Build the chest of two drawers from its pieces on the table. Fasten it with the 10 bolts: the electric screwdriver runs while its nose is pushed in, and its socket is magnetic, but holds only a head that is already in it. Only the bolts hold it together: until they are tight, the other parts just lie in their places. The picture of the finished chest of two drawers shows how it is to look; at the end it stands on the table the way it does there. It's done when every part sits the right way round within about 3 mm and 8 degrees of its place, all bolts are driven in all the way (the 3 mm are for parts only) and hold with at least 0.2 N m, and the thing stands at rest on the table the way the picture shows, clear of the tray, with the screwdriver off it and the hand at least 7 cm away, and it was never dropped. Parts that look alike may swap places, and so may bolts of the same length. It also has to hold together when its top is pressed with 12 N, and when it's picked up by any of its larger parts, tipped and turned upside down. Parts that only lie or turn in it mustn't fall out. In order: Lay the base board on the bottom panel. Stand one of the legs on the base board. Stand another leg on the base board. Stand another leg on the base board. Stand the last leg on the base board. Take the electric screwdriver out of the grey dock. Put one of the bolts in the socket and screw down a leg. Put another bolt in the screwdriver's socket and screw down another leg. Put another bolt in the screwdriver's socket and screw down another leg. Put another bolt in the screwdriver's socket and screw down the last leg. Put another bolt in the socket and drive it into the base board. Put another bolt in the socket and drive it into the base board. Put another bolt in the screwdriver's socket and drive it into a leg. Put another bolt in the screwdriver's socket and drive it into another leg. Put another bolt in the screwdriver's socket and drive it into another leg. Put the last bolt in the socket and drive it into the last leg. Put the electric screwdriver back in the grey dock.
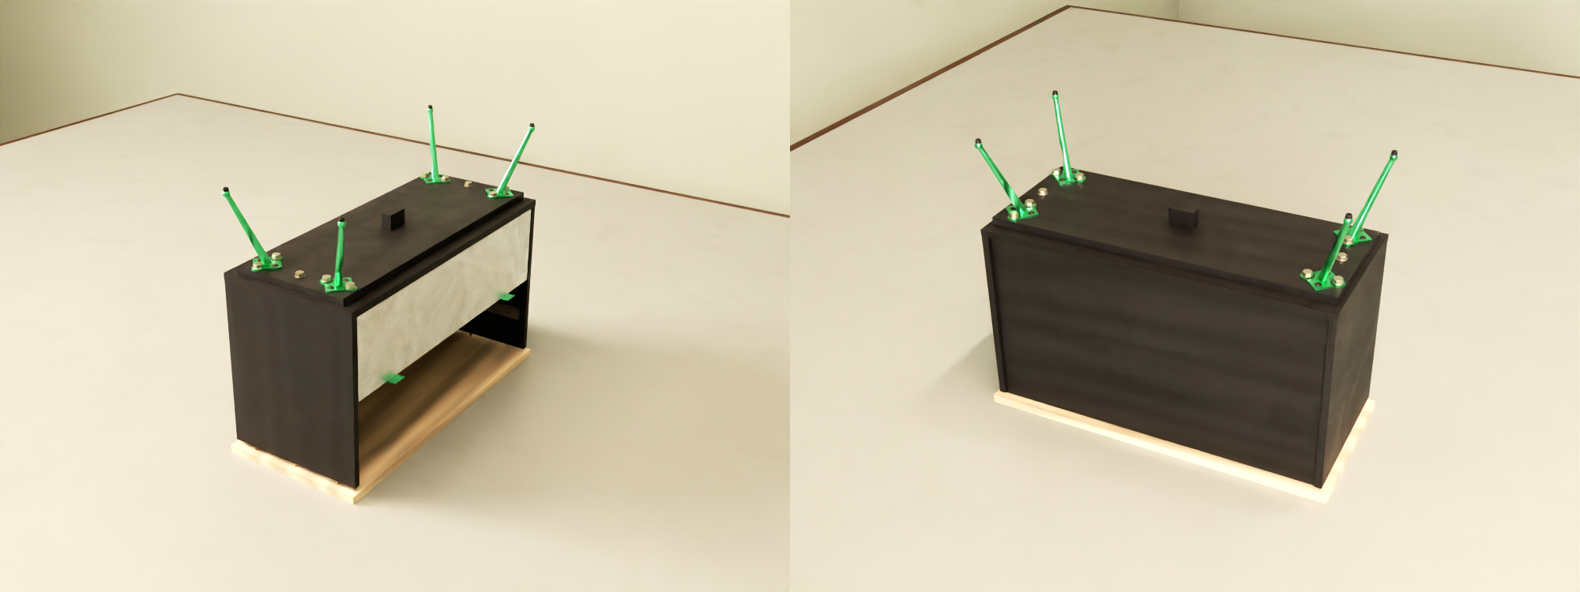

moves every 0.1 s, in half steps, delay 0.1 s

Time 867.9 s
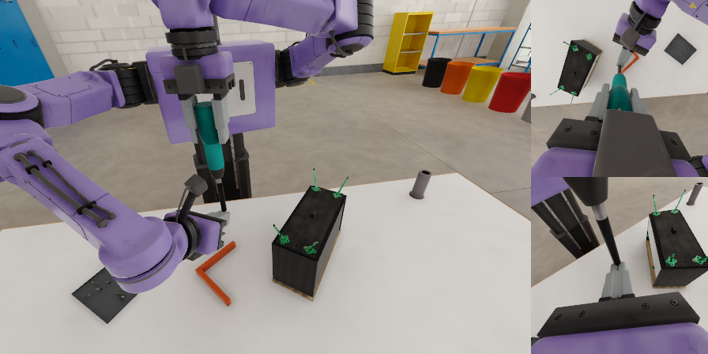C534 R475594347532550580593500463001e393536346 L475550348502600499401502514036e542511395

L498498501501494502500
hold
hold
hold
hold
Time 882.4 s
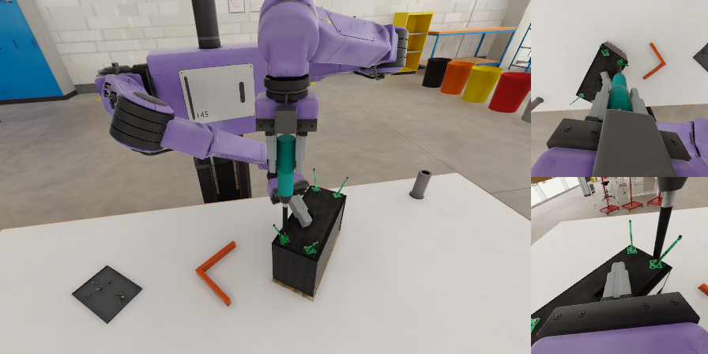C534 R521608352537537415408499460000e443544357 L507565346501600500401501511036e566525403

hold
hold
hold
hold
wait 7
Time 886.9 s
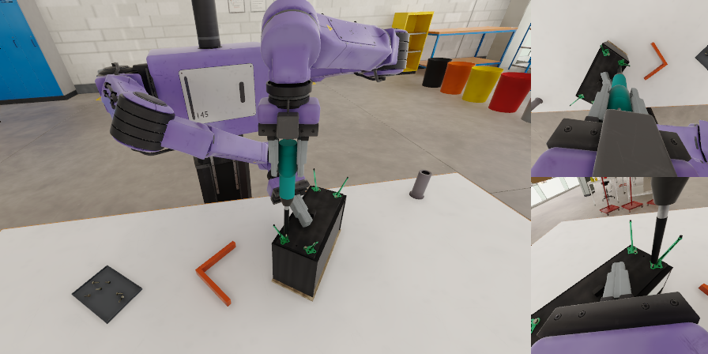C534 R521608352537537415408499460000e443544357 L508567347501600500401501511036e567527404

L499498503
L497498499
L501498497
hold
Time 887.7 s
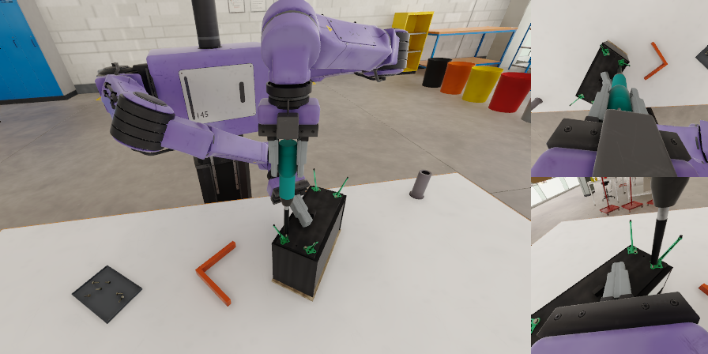C534 R521608352537537415408499460000e443544357 L508568347501600499401501511036e567527404

hold
L500500500
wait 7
L500500500
L500502500
L500508500
L500512500
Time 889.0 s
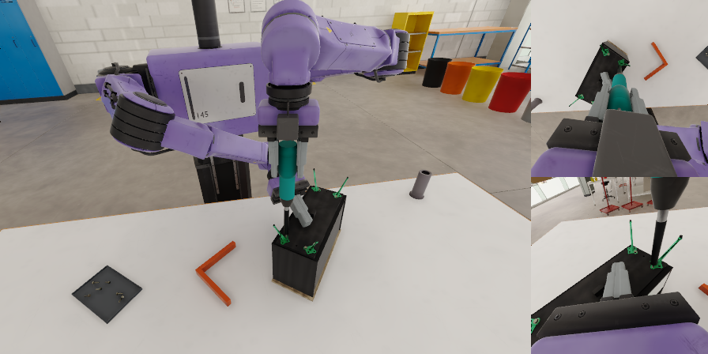C534 R521608352537537415408499460000e443544357 L508568347501600499401501511036e568527404

L499514498
L499514498
L499514498
R497506499
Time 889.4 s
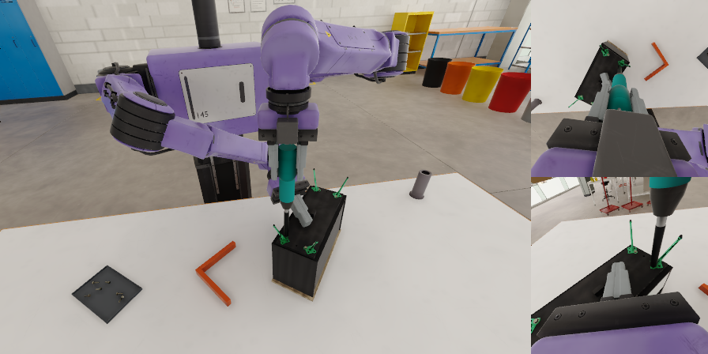C534 R521608352537537415408499460000e443544357 L508570347501600499401501511036e568527404

L499512498e501514497
hold
hold
L500510500
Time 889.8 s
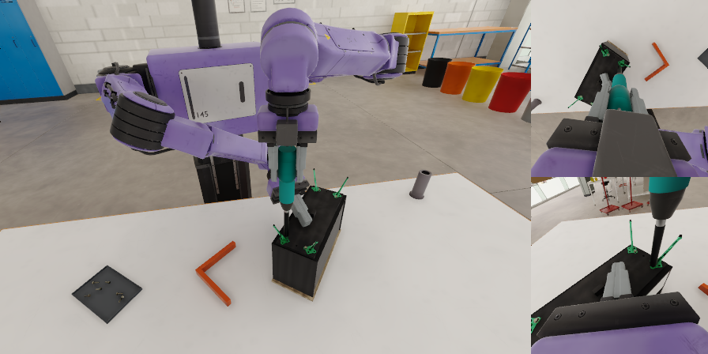C534 R521608352537537415408499460000e443544357 L508570347501600499401501510036e568528404

hold
L500510500
hold
L499510498
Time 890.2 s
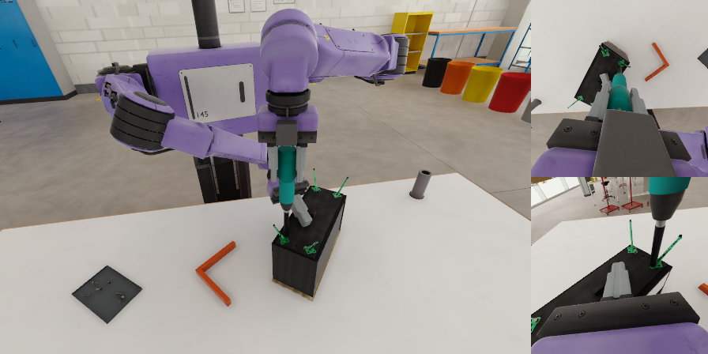C534 R521608352537537415408499460000e443544357 L507571347501600499401501511036e568529404

hold
hold
L501510497
hold
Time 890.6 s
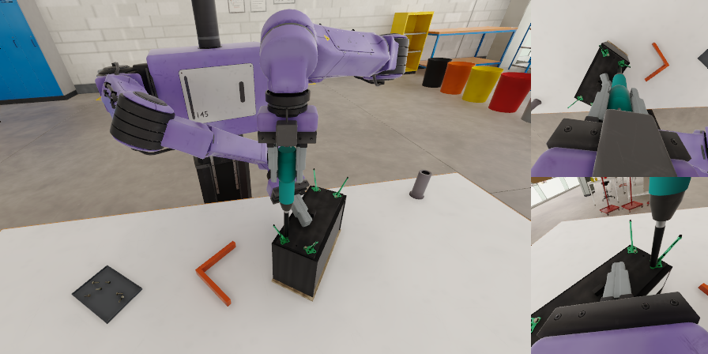C534 R521608352537537415408499460000e443544357 L507571347501600499401501510036e568529404

L502510499
hold
hold
L499510498
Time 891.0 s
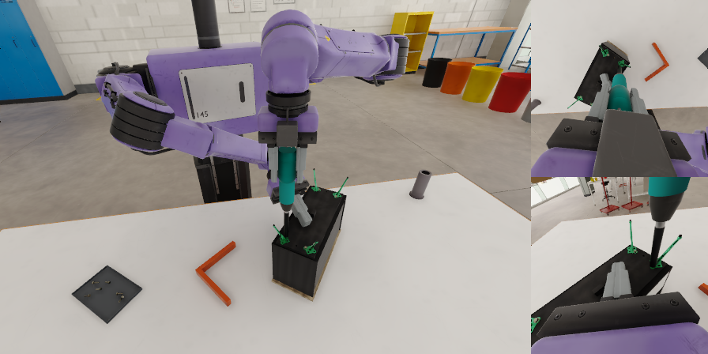C534 R521608352537537415408499460000e443544357 L508571347501600499401501511036e568529404

hold
L500510500
hold
L500510500
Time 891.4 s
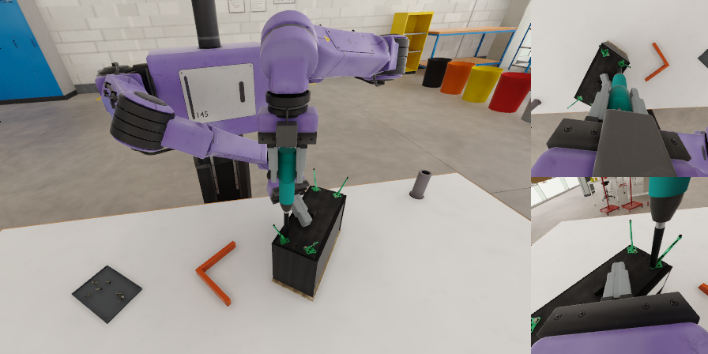C534 R521608352537537415408499460000e443544357 L507571347501600499401501511036e568529404

hold
hold
hold
L500510500
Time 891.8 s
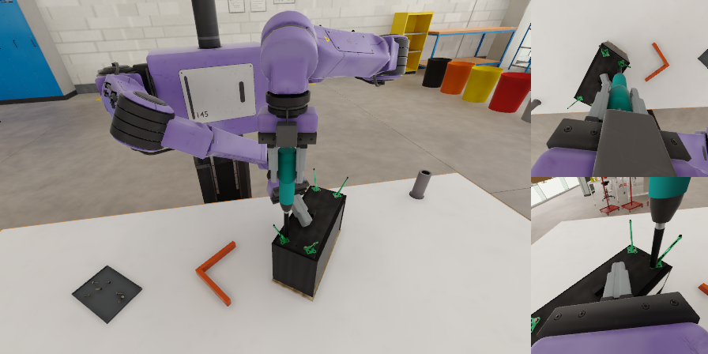C534 R521608352537537415408499460000e443544357 L507571347501600499401501510036e568529404

hold
hold
L502510499
hold
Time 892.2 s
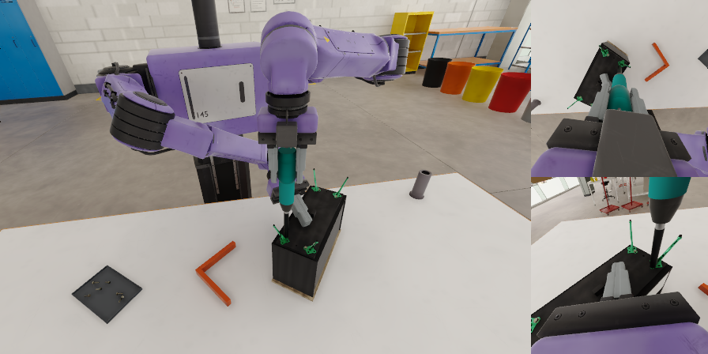C534 R521608352537537415408499460000e443544357 L507571347501600499401501510036e568529404

hold
hold
hold
hold
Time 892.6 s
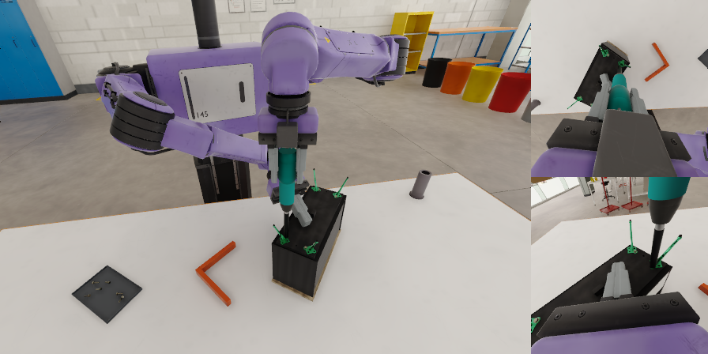C534 R521608352537537415408499460000e443544357 L508571347501600499401501511036e568529404

hold
hold
hold
hold
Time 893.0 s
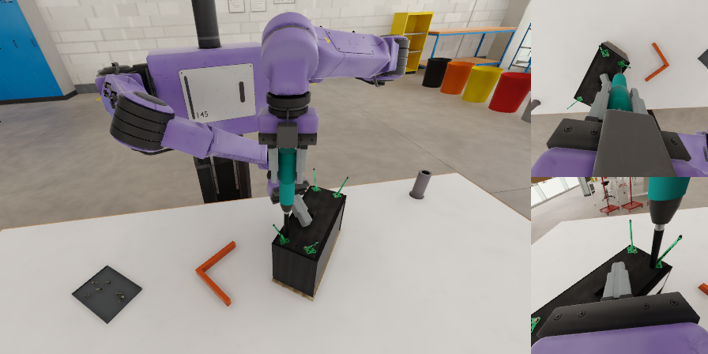C534 R521608352537537415408499460000e443544357 L508572347501600499401501510036e568529404

L500504500
L500496500
L498484501
L500476500
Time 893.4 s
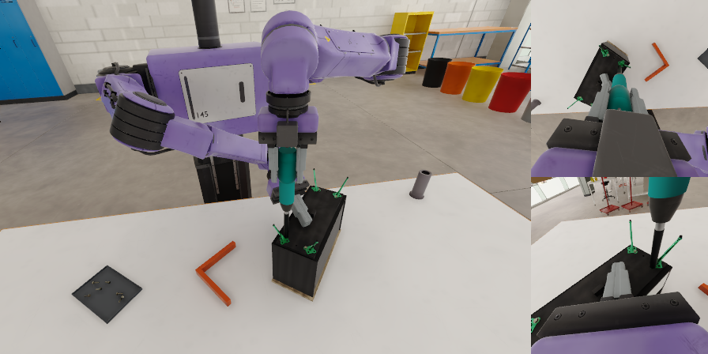C534 R521608352537537415408499460000e443544357 L508571347501600499401501510036e568529404

L500468500
L501460496
L499464492
L499476492e492492495
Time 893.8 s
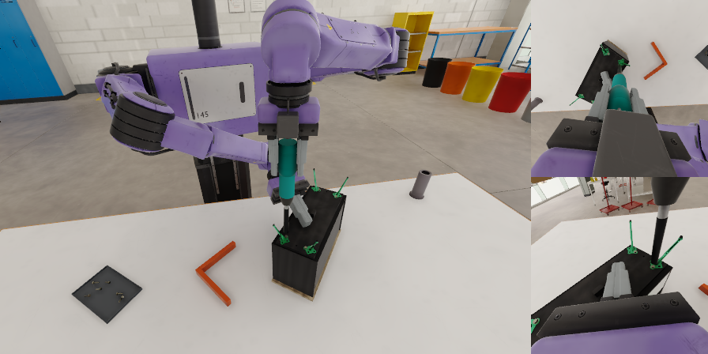C534 R521608352537537415408499460000e443544357 L508566347501600500401501511036e567526404

hold
hold
hold
hold
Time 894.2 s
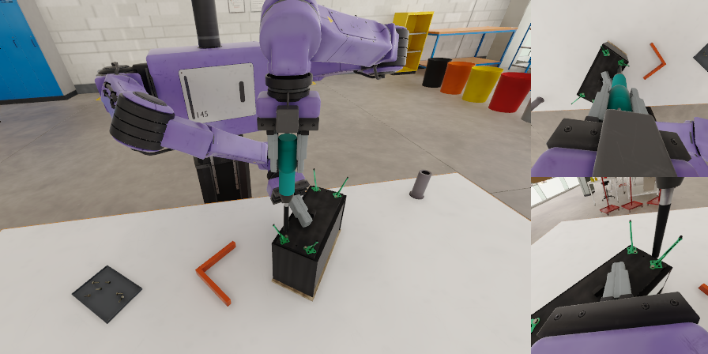C534 R521608352537537415408499460000e443543357 L507564346501600500401501511036e566525403

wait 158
R497502499
R499484498
R493466498504502501500
R466464495510512505500e473482484
R430480493520526508500
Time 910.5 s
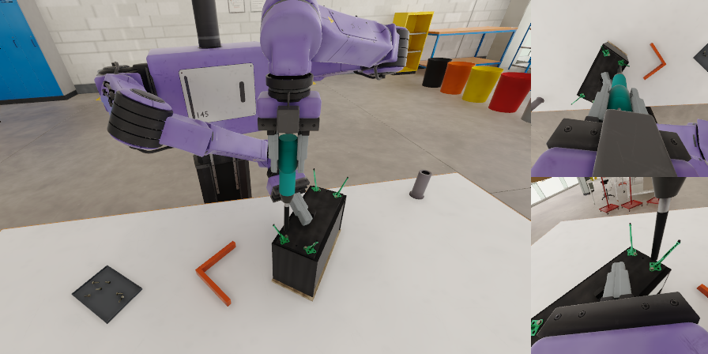C534 R520605352537538415408499460000e443542356 L508565346501600500401501511036e566525403

R393504492530538513500 L498498501
R369522492535548515500e440500470
R356532490540552516500 Le498502501
R352540491541554515500
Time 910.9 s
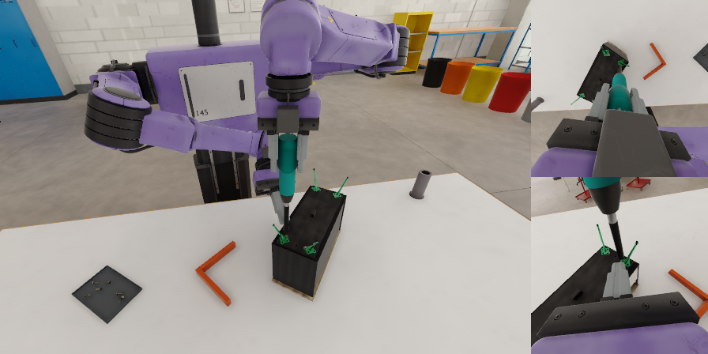C534 R505605350518553417402498478000e435540352 L508564346501600500401501511036e567525403

R351542492544554510500
R352540491545554507500
R354540491546554503500e392494477
R355540493544556499500
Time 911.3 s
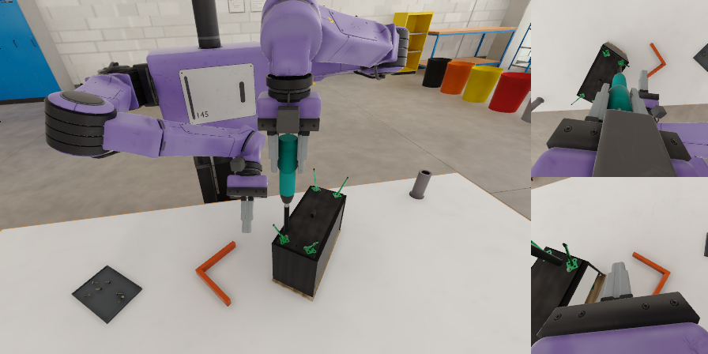C534 R482611349493571430400495505000e422540348 L508565346501600500401501511036e566525403

R358540494543556495500e362512490
R357540498544554493500
R358538500543554489500e335524515
R360534501541554485500
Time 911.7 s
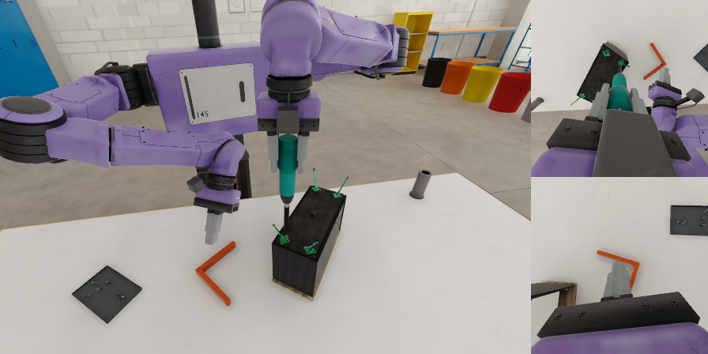C534 R460618348478586453405494532000e402541345 L508565346501600500401501511036e566525403

R360532501540554481500
R362530501537554478500
R364530500534554475500e323520593
R368532499530556472500
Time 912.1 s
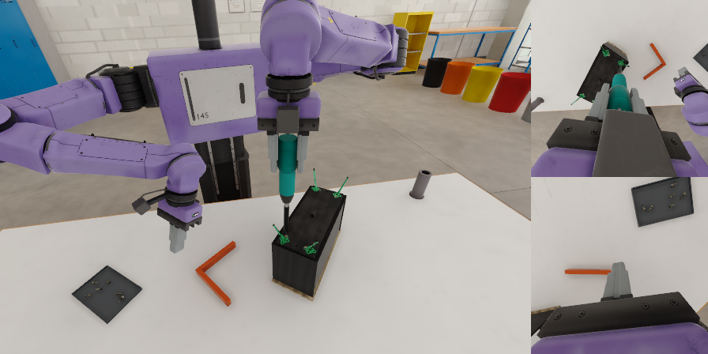C534 R438623348478595479418493556000e375544352 L507565346501600500401501511036e566525404

R369534496528556471500
R370534494525556468514
R371532495520556467507
R373530495518556466511
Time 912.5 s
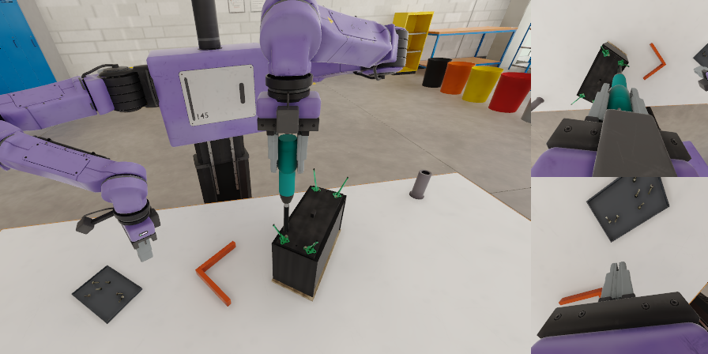C534 R415629348493600500440496580009e345546376 L507565346501600500401501511036e566526404

R372528493513556466500
R373528490511556464508e442490635
R381528488507554468500
R393532487506548470500
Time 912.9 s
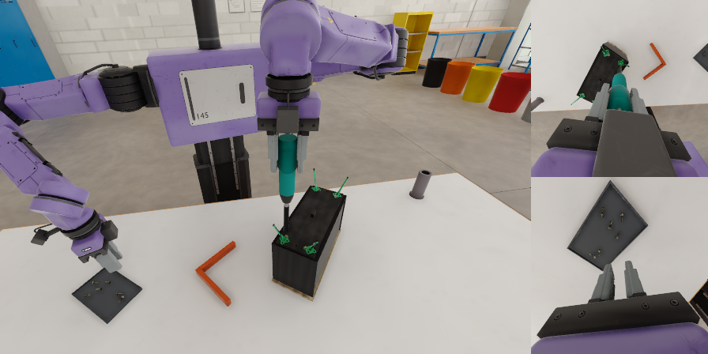C534 R398633347511599506463498593022e336546393 L507565346501600500401501511036e566525404

R424540489503536480500
R453544494
R480536497501510496500
hold
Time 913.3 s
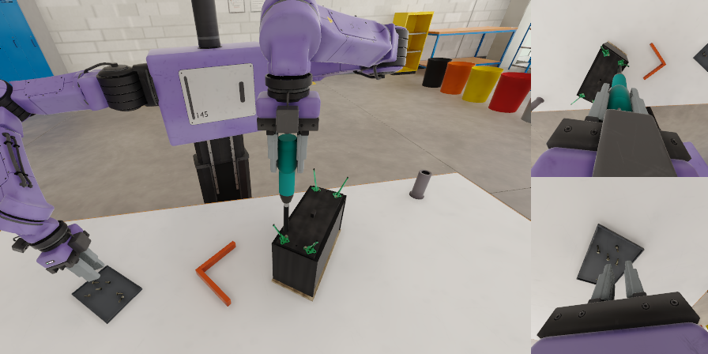C534 R387639345524597505481499598022e333545404 L507565346501600500401501511036e566525403

hold
hold
hold
hold
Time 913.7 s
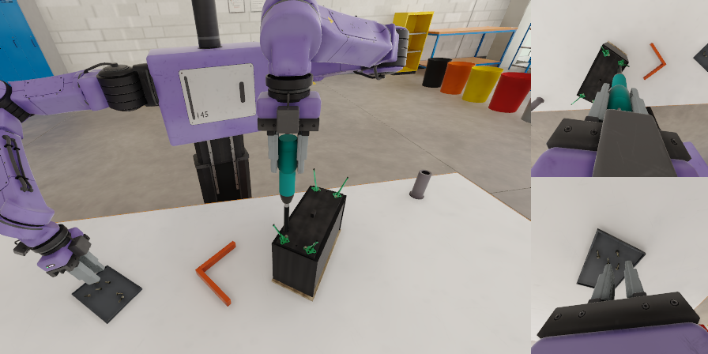C534 R386641345524597505482499598022e333545403 L508565346501600500401501511036e566525403

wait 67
R500500500499500498490
R498508501
R494518502499500498488
R494526502
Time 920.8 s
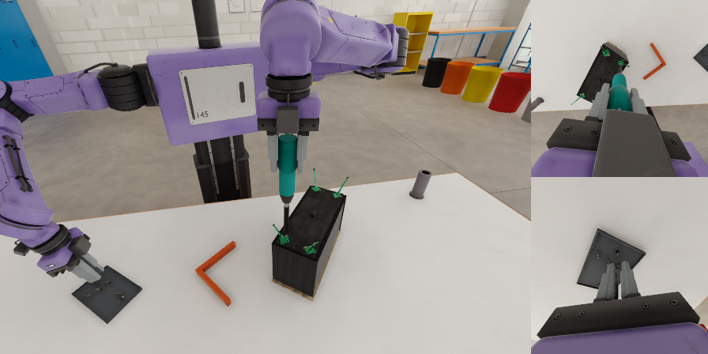C534 R386641345524597505482500598012e333545403 L507565346501600500401501511036e566525403

R494530500
R498528501
R501524502
R503516501
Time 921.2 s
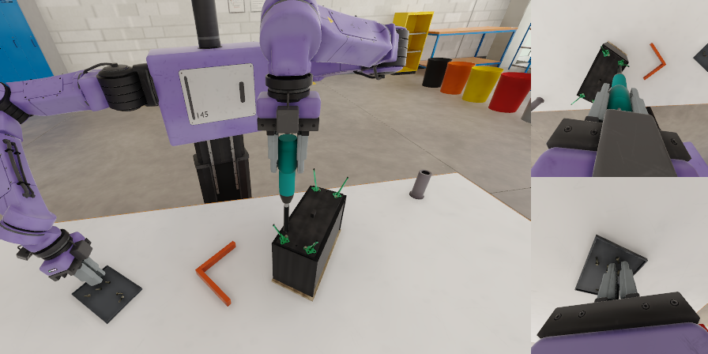C534 R385645345525597505482500598009e334546401 L507565346501600500401501511036e566525403

hold
hold
R501500502500500500490
hold
